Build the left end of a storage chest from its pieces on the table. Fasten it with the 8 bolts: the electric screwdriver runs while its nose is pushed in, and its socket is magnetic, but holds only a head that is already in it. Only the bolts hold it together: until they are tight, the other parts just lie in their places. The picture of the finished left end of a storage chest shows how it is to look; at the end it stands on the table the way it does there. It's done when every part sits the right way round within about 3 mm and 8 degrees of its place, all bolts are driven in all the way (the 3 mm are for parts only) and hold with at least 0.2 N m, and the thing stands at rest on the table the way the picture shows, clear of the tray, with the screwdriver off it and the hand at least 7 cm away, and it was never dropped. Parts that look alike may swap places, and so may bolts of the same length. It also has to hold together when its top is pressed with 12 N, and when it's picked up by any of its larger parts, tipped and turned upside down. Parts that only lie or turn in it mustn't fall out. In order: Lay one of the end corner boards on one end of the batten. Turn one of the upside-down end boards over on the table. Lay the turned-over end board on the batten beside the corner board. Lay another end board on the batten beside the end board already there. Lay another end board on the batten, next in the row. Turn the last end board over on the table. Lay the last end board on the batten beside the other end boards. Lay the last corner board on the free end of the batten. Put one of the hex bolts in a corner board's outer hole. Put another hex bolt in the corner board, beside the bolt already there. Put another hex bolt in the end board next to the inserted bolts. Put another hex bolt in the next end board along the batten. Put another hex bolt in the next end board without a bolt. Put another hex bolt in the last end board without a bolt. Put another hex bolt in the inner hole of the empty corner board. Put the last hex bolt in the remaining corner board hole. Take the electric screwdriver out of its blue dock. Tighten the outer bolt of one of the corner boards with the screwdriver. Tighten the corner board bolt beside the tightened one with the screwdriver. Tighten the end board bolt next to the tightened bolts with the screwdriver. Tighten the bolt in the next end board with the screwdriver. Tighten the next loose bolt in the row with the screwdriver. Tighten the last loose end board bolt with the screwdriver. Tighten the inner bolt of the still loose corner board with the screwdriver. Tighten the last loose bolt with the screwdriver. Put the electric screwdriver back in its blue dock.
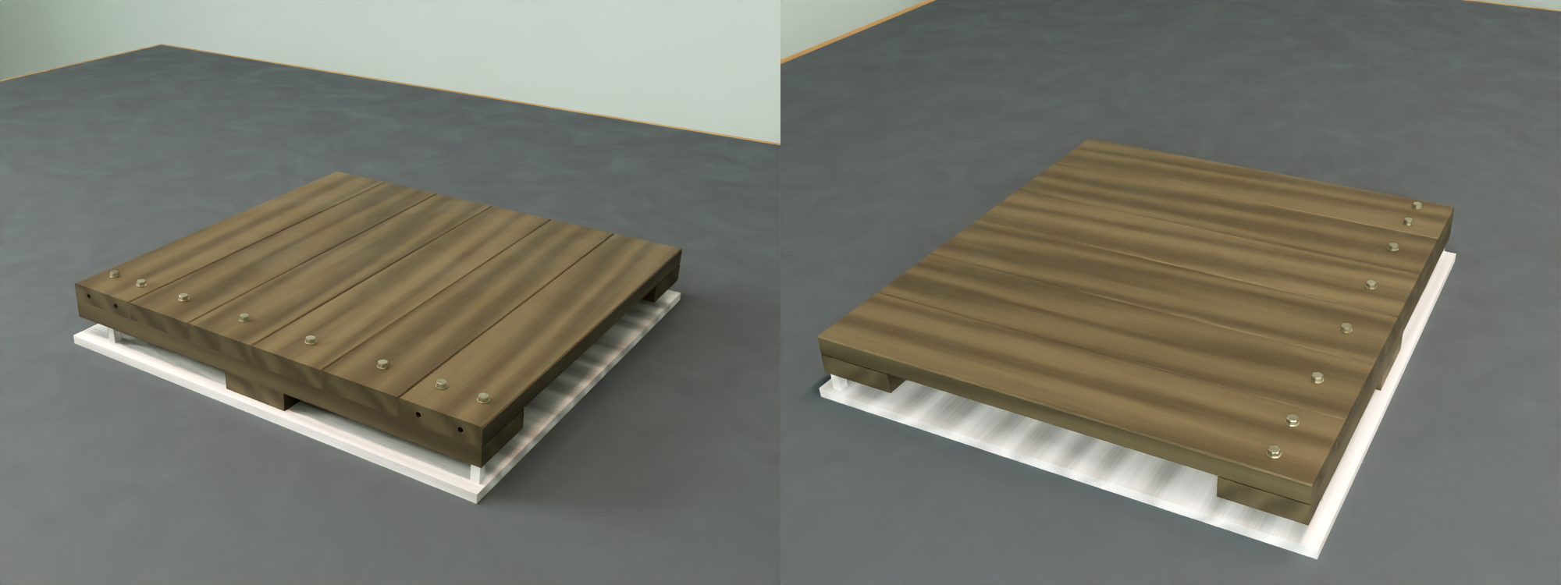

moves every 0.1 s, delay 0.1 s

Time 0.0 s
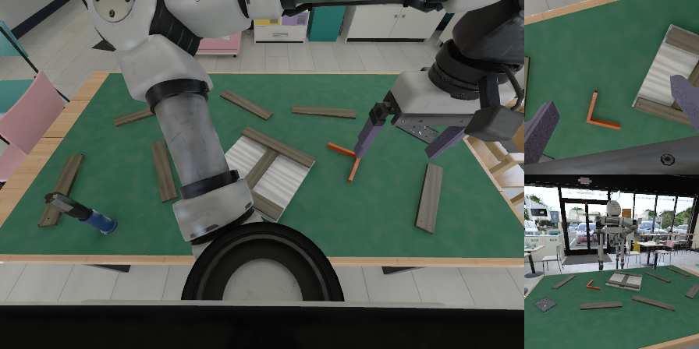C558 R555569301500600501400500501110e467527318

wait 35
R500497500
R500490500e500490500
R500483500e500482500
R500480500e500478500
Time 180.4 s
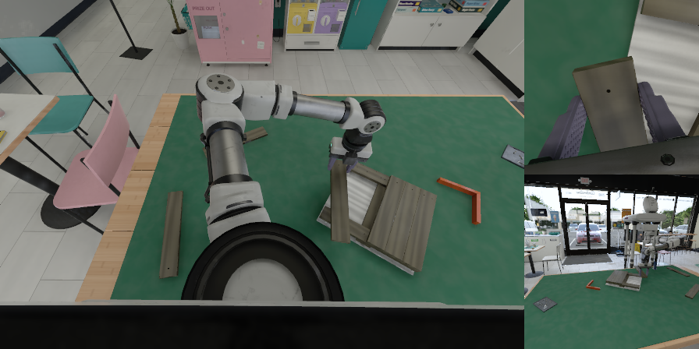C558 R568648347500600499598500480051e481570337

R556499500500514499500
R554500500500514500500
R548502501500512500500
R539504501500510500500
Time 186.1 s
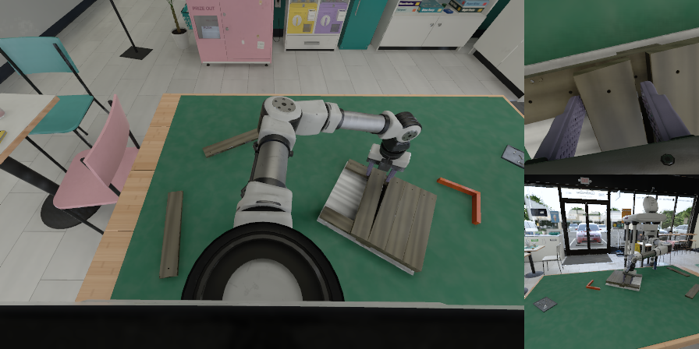C558 R607660347515598491584482449056e509584338

R506500495500502500500
R505500496500502500500
R504500497500502500500
R503500498
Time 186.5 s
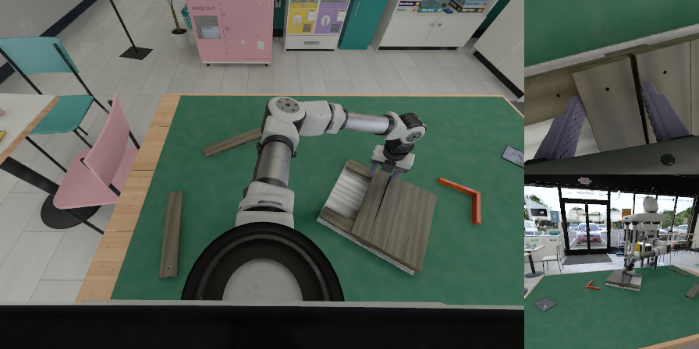C558 R609660345515598490583483447056e512585338

R502500499500501500500
R501500499
hold
R499500500
R498500501
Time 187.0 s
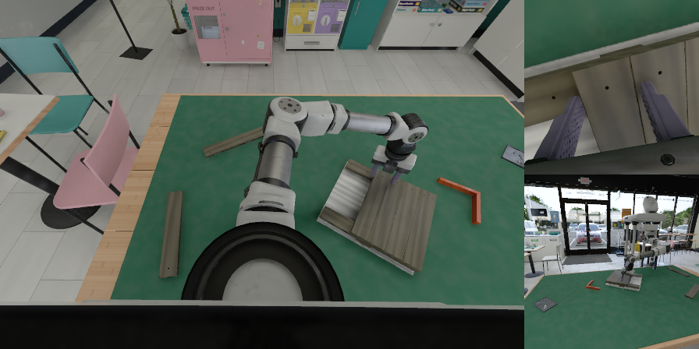C558 R609660345514598490582483446056e513585338

hold
hold
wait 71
R500499500
R500495500502500502500
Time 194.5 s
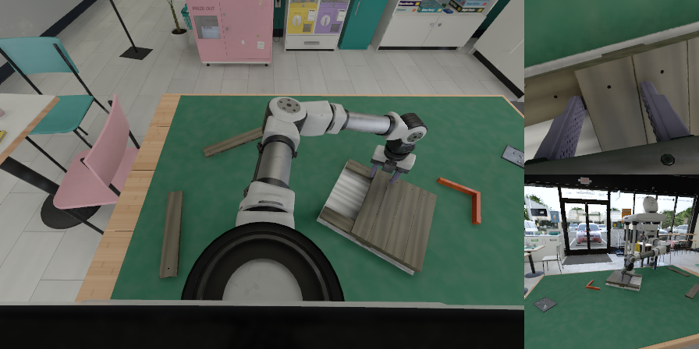C558 R609660345515598490582483446056e512585338

R499489500503500505500
R496481500506500509500
R487478499507498511500
R470483497505497508500e485483503
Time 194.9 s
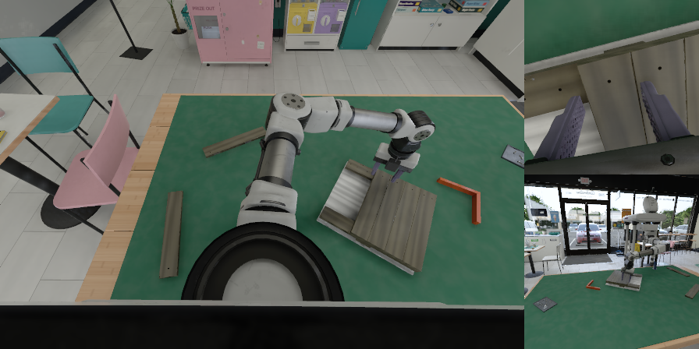C558 R608656345508600494583490445056e515580338

R454492497502495504500
R445498498500494502500
R444500497500494501505
R444502496500494500500
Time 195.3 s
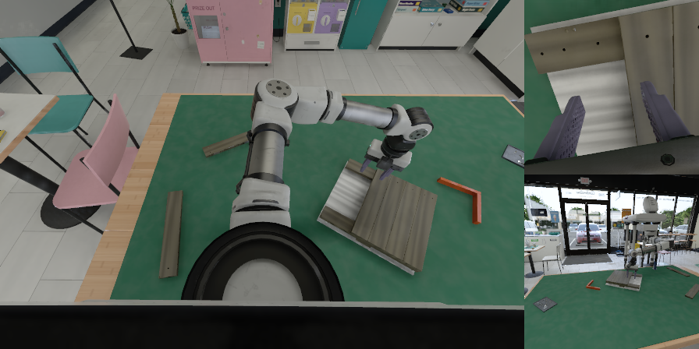C558 R592651344501600500587499451056e503574339

R444502496499494500504
R444501496499494500500
R445500496499494501506
R445500496500494501500
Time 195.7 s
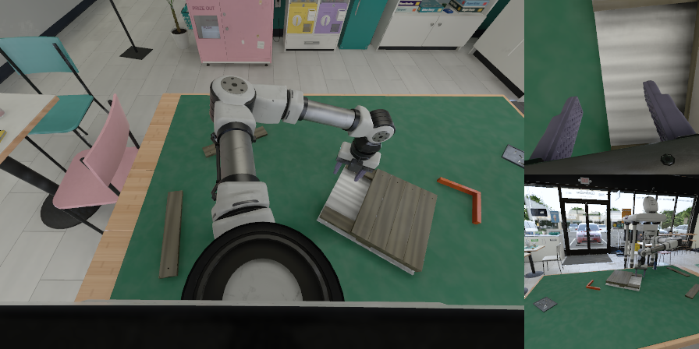C558 R569651342501600500591499458061e481572337

R445500496500494500503
R445501496500494500500
R445501495499493500500
R446500495499494501500e452496471
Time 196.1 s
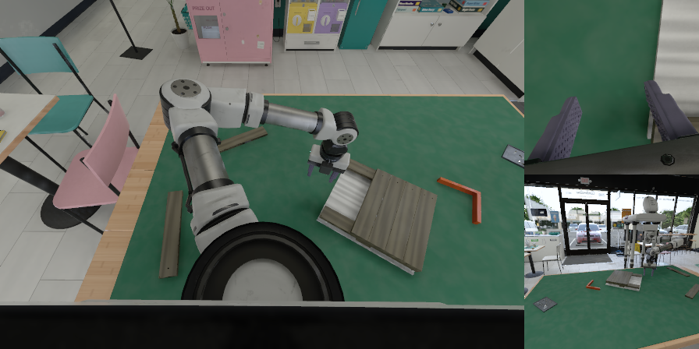C558 R547651341501600500594499466063e460569330

R445500496499494501503
R445500496500494501500
R445500496500494500500
R445501496500494500500
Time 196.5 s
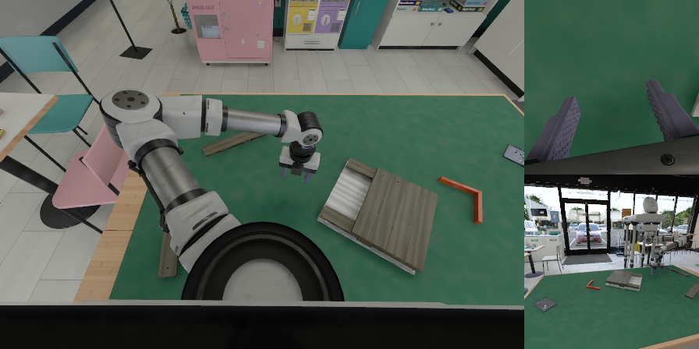C558 R525650339501600500597499475066e440565317

R445501497500494500504
R444500497500494501500
R444499497499494501500
R444499496499494500500
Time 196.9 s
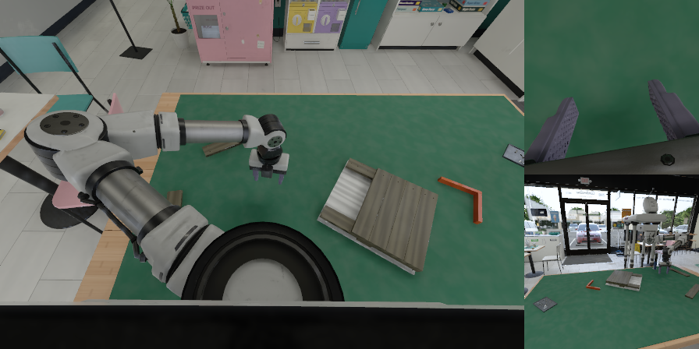C558 R502650338501600500599499483070e425562299

R445501496500494500500
R445501496500494500500
R445501497500494501505
R445500497500493500500
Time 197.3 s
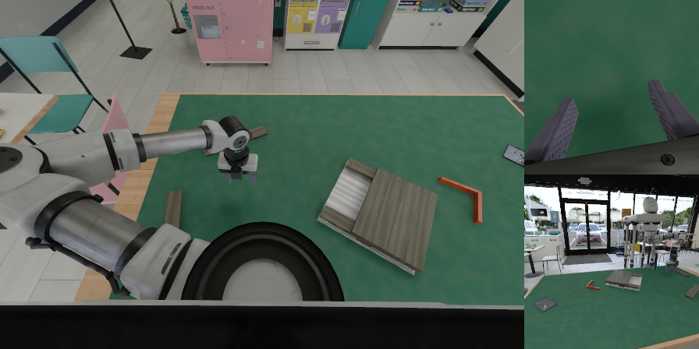C558 R479650336501600499600499491070e416559279

R445499497500493500500
R445498496500494500500
R445499496500494501505
R445500496500494501497
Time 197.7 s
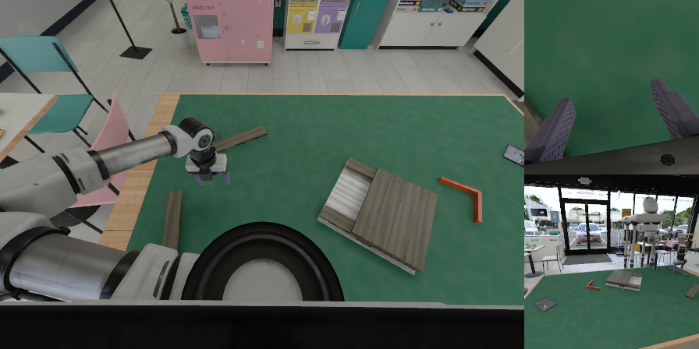C558 R457650335501600500600499500075e412558263

R445500497500494500500
R446500497500494500500
R450501496500494500500
R458504497500495501500
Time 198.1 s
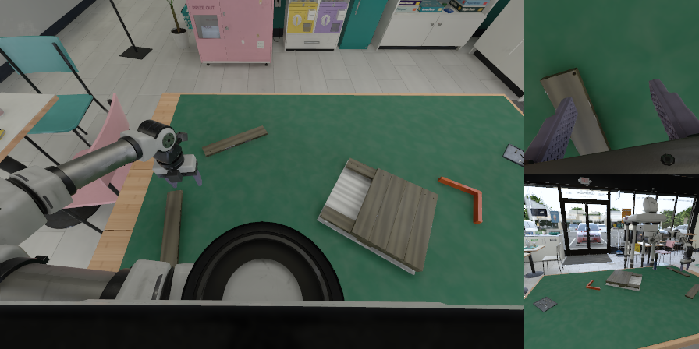C558 R435650333501600500600499509072e411558252

R468508498
R481516499500498500500
R491521500500499500500
R498520500
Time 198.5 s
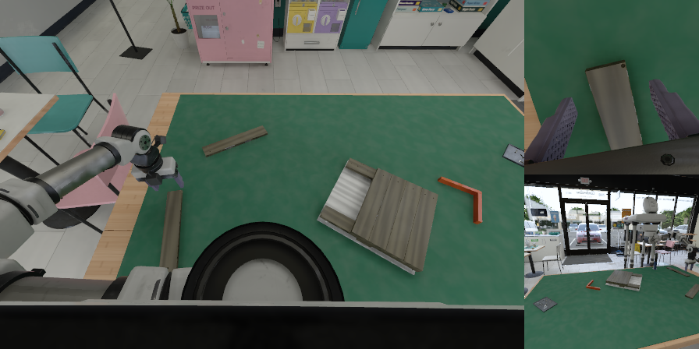C558 R421653332501600500599499514072e410560249

R500514500
R501507500
R500503500
hold
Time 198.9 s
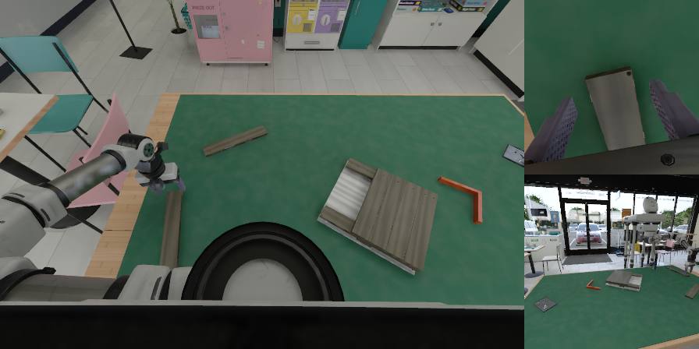C558 R420660332501600499599499514072e410564250

R500500500
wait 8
R500500500500500500497
R500504500500500500508
R500509500
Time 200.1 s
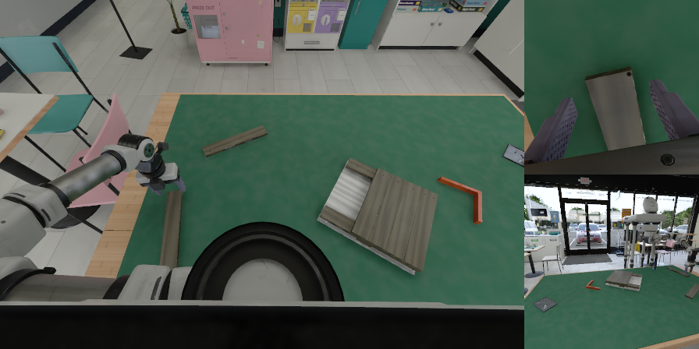C558 R420660332501600500599499514072e410564250

R500514501
R500516501500500500497
R500516500
R500513500
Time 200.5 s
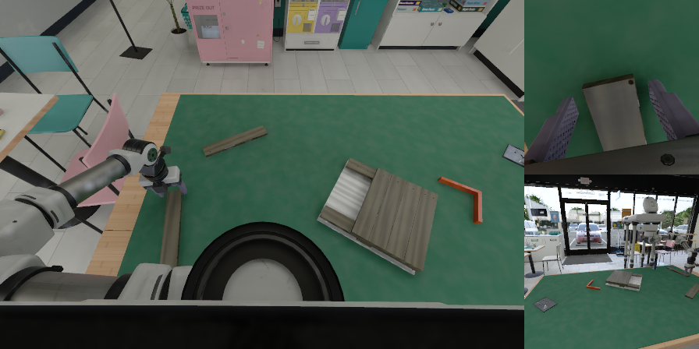C558 R420665332501600499599499514069e410566251

R500508500500500500497
hold
hold
R500500500500500500497
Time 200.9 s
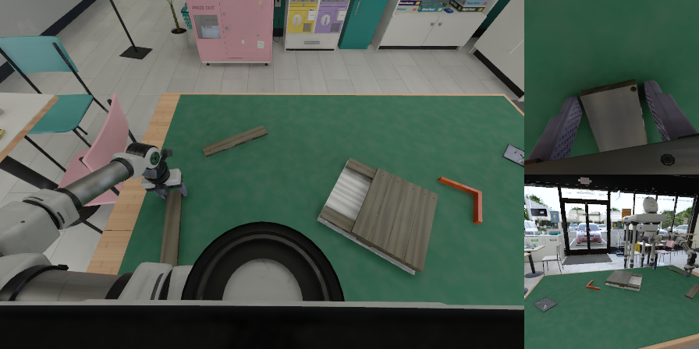C558 R420668332501600499599499514063e409569252

hold
R500500500500500500497
hold
R500500500500500500497
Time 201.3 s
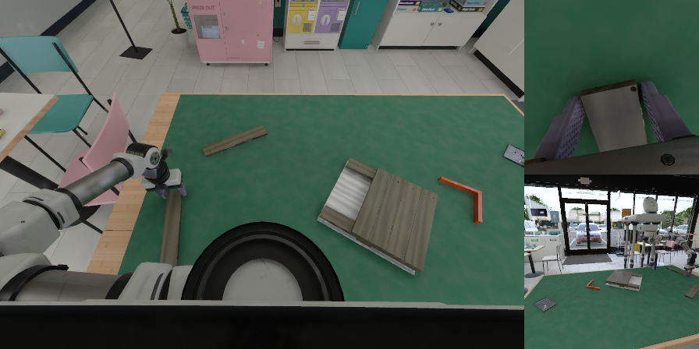C558 R420668333501600499599499514057e409569252

hold
R500500500500500500497
hold
R500500500500500500497
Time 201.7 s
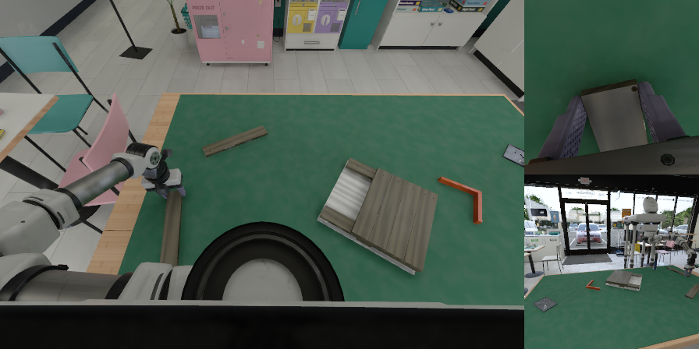C558 R420668333501600499599499514051e409569252

hold
hold
R500500500500500500508
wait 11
R500499500
R500494499
R500486499499500500500
R500474499497500500500
R500463500496500500500
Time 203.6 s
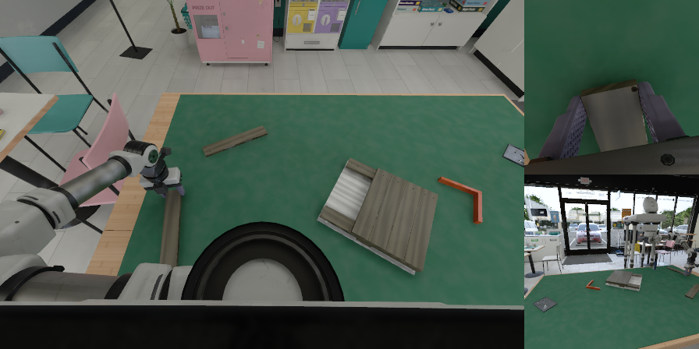C558 R420665332501600499599499514051e410567251

R500453500496500499500
R500447500496500499500
R500445500496500499500
R500445500495500499500
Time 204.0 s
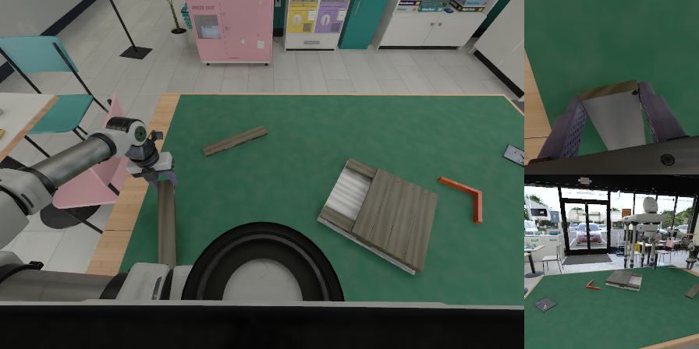C558 R420645332501600494599500514051e411556251

R500445500495500499500e506478500
R500445501495500499500e503490499
R499446501495500499500e502494500
R500446501495500499500e501497503
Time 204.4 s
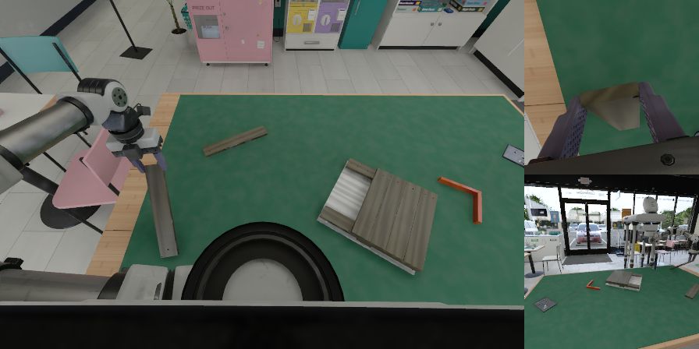C558 R420623332503599488599499514051e413548250

R500445500496500500500
R500445499496500500500
R500445499e505488505
R505447500499502500500e502496504
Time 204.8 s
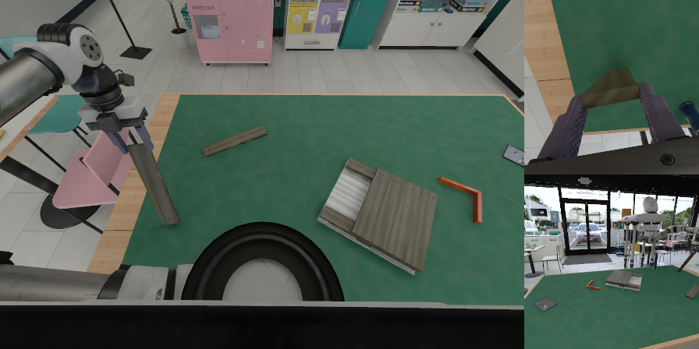C558 R420601332503599483599500514051e415543251

R517456502503509500500
R531467505506518500500
R543482506509525500500
R549494507511529499500
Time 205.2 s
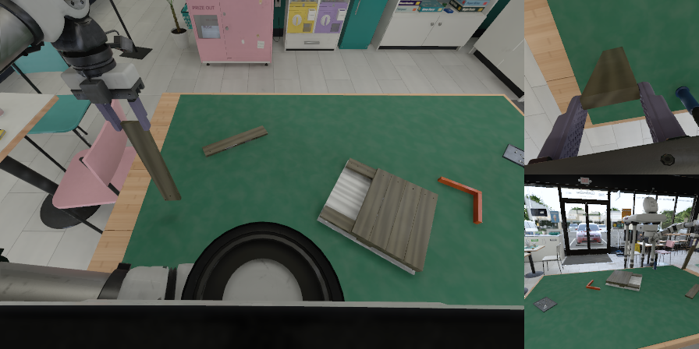C558 R429584334500599488600500497051e416540251

R552500506512530497500
R552501507512530495500
R552500508511530494500
R552500508510531493500e496513511
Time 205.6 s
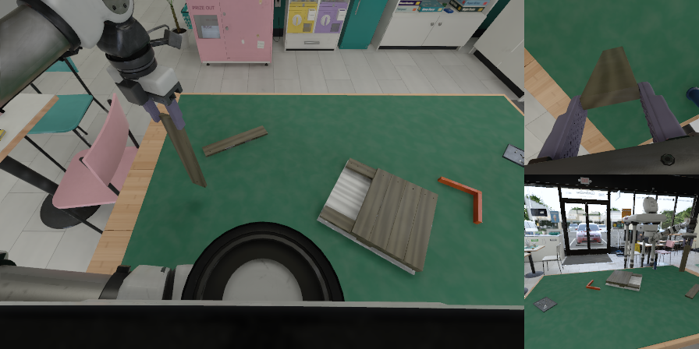C558 R450583336503600505590500457051e415544251

R553500508509531493500
R552500508509530492500
R552500508508530490500
R553500508507530489500
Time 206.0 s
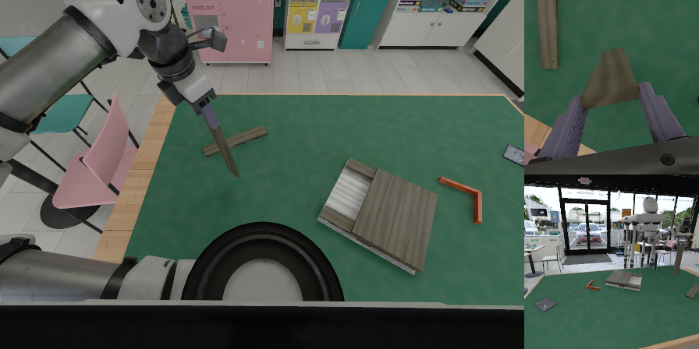C558 R471583339517598514564500423051e413550257

R553500508506531489500
R553500509505531489500
R552500509503530488500
R551500508502530488500
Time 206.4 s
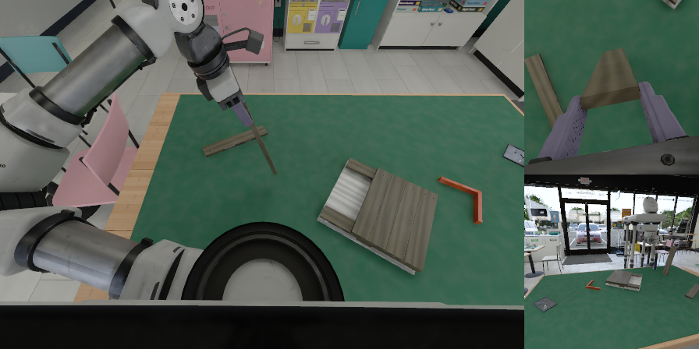C558 R493583342537592509525500403051e413560272

R551500508501530488500
R549502507500528488500
R541513506499523490500
R529525505499517493500
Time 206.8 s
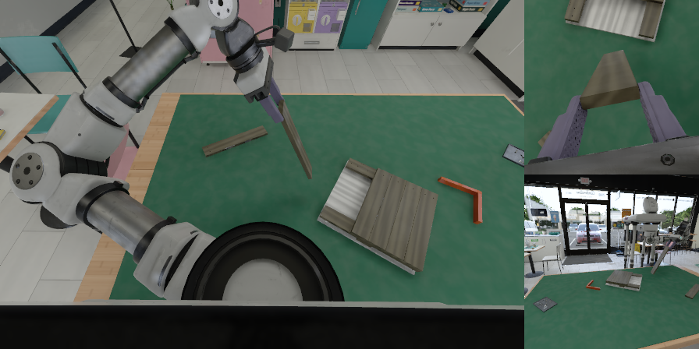C558 R513584345552585491484499401051e420570292

R510535504500509496500e505525507
R492539504500503498500
R471533507
R457526511
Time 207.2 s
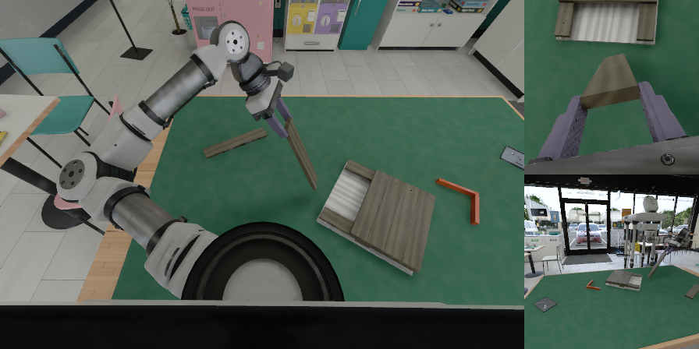C558 R515601347555582484472500404051e423583297

R450519514500500502500
R450518514501500504500
R452520513502500507500
R455524512503500511500
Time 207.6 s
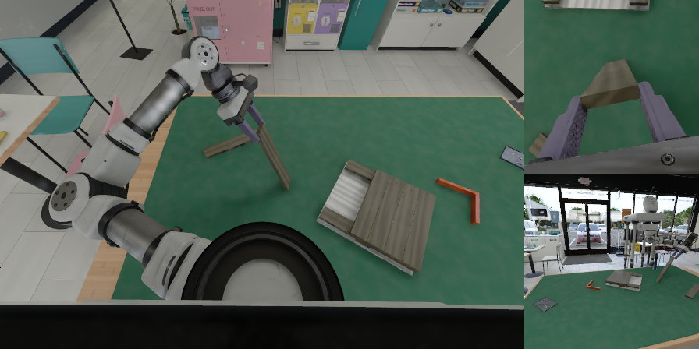C558 R496609352552584485472500404051e419588289

R457528511504500514500
R460532510504500515500
R463536509504500516500
R467538509504500516500
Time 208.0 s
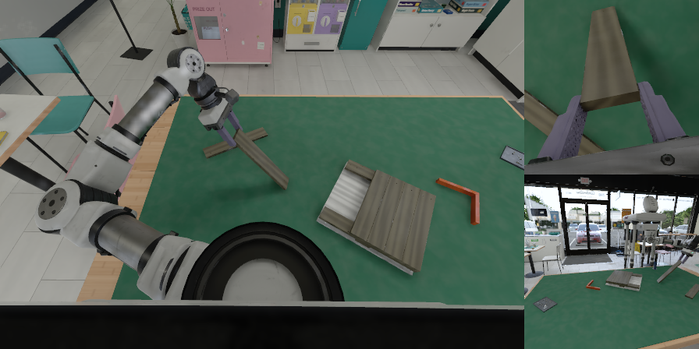C558 R479620357537592489472500404051e417587285

R469540509504500516500
R471542508504500515500
R474545507504500515500
R477546507504500514500
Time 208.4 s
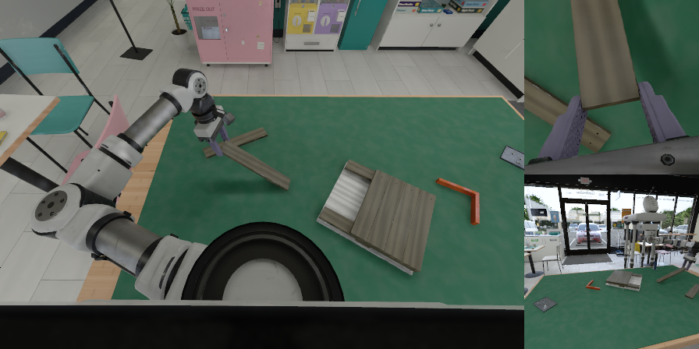C558 R466637360517598494472499404051e416588283

R481547506504500512500
R484546505503500509500
R489541504502500506500
R493534503502500504500
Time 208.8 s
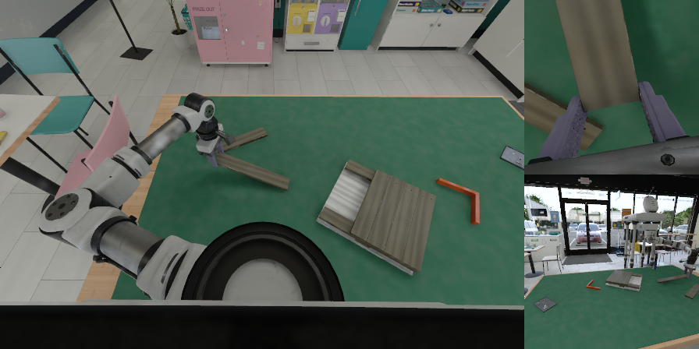C558 R458656362502600499472499404051e417592282

R496529502e501515500
R497526501
R498521500
R499513500
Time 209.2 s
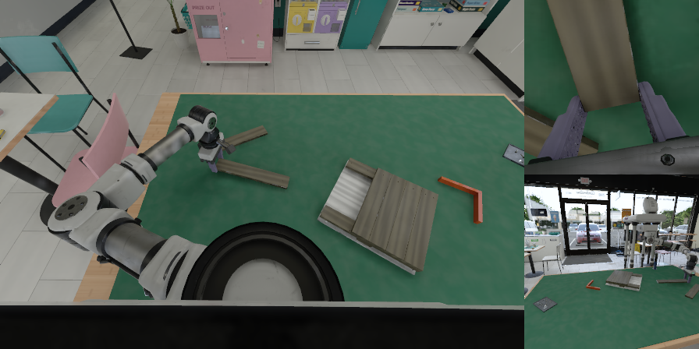C558 R457665363500600500472500404051e418595282

R500508500
hold
R500500500500500501500
hold
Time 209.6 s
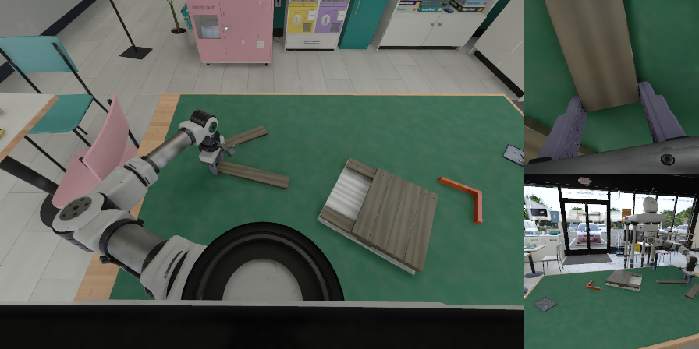C558 R456668363500600500472500404051e418597282

hold
R500500500500500500515
hold
hold
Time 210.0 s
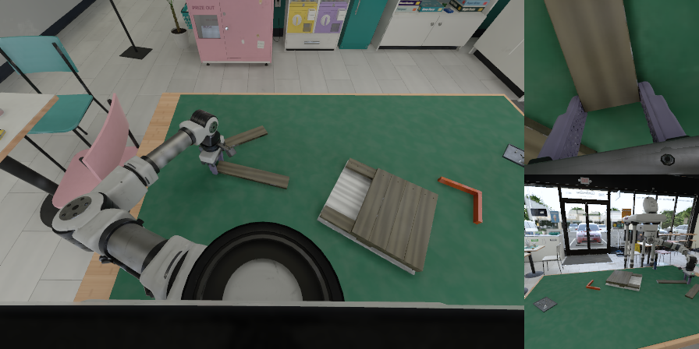C558 R456668363499600500473500404052e418596282

hold
hold
R500497500
R501492500
R509490498
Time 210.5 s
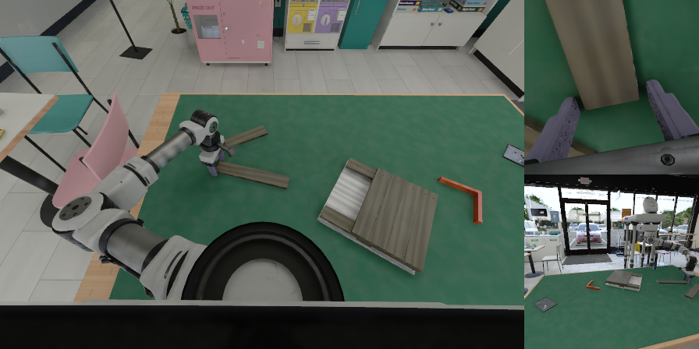C558 R456668363499600500473500404066e418596282

R522491494
R537494490
R546497487500500500504e506506511
R551500486
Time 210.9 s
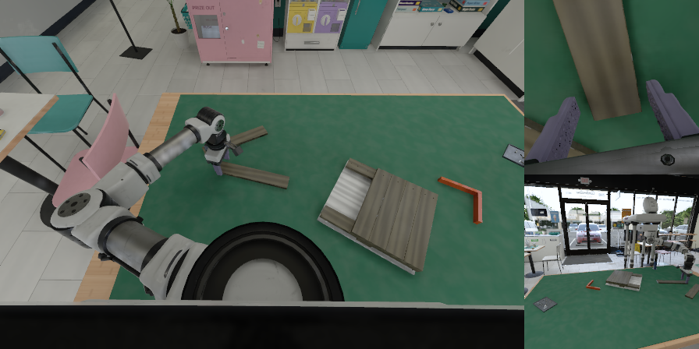C558 R464664361499600500473500404066e418595284

R553500485
R553500485
R553500485e515510522
R553500486
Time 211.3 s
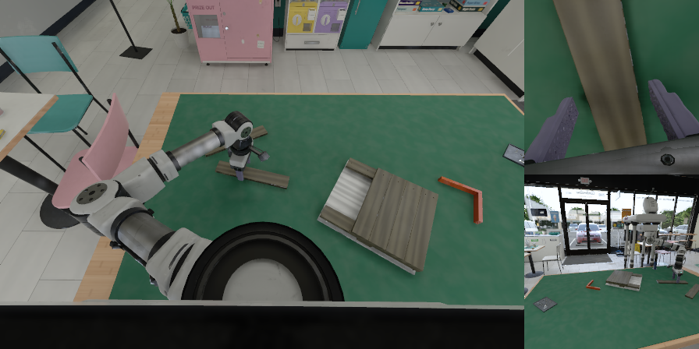C558 R485664355499600500473500404070e422597291

R553500485
R549500486
R543500488e520509522
R533500491
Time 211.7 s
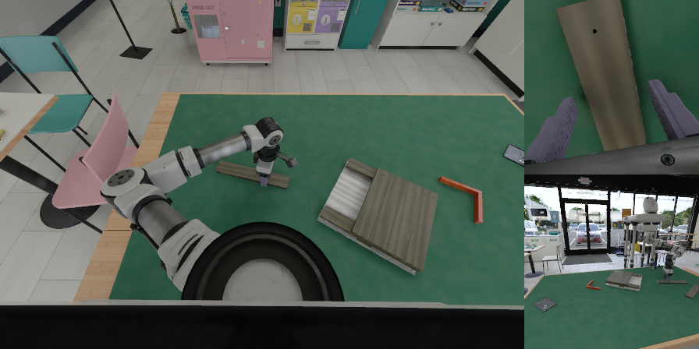C558 R507664349499600500473500404070e430600301

R522500494
R512500497
hold
hold
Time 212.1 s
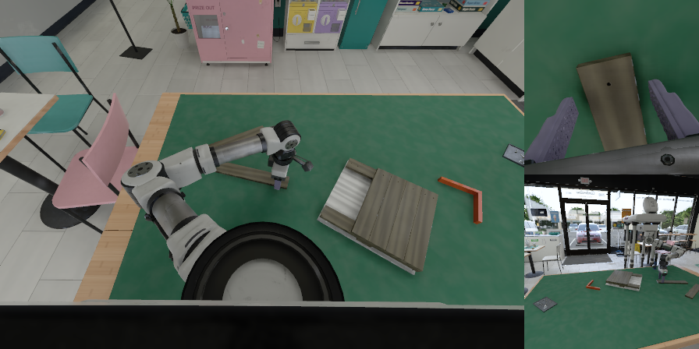C558 R517664346499600500473500404070e435603307

hold
hold
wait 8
R500500500500500500493
R499503500
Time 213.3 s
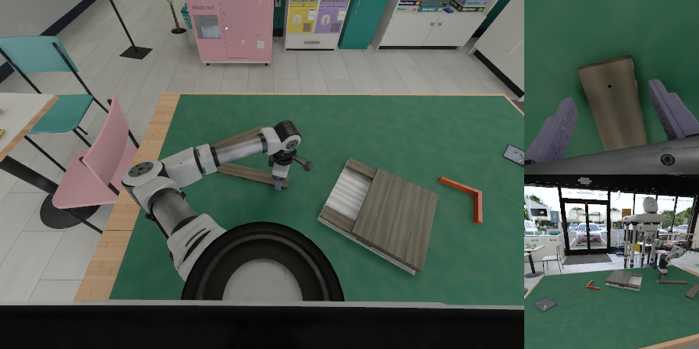C558 R517664346499600500473500404070e435603307

R498507500500500500492
R498509500
R499509500
R499507499
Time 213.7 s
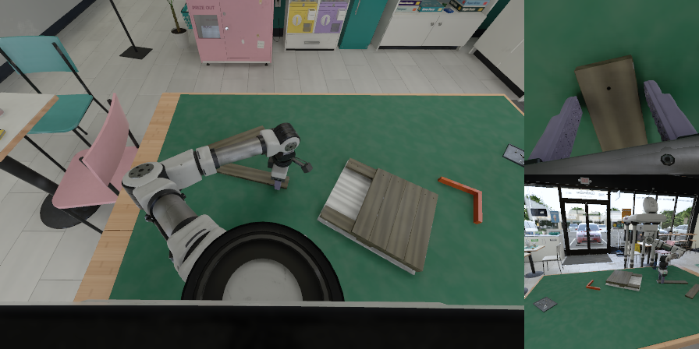C558 R516667346499600500473500404062e435604306

hold
R500500500
R500499500500500500460
R500500500500500500460
R500500500500500500460
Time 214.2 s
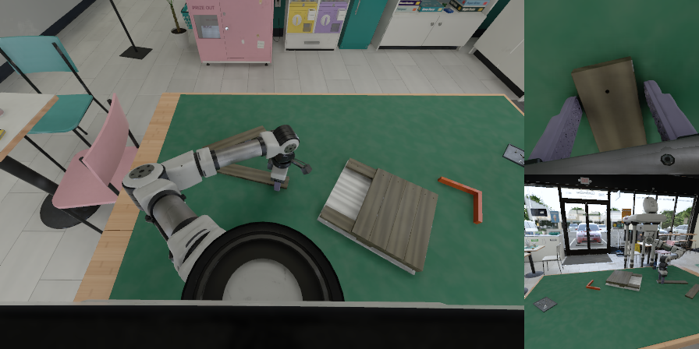C558 R516668346499600500473500404062e435604306

hold
hold
R500500500500500500460
R500500500500500500490
